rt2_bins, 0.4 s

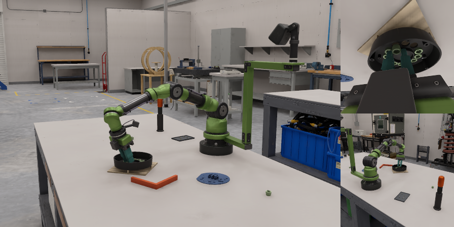R 496 103 48, -35 -13 -93, 36 -93 0, 19. Camera 932 1552 513, -39 -90 -17, -92 40 0

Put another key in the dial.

0 129 128 126 128 128 128 226
